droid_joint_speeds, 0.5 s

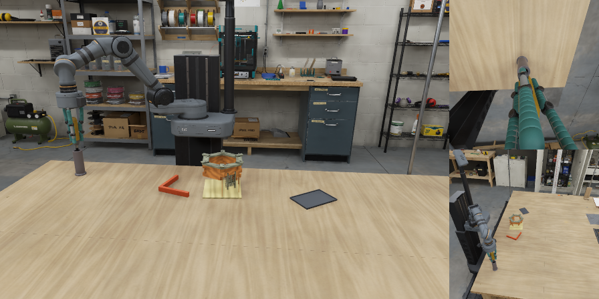R joints 67 -17 29 87 -19 75 -115, 385 -443 162, 3 1 -100, 68 -73 1, 30. Torso joints 679. Base. Camera 1675 315 595, -94 -9 -33, -10 100 0

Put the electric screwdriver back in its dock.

[0.00, -0.01, 0.03, 0.07, 0.04, -0.12, 0.04, 0.84, 0.000, 0.000, 0.000, 0.000]
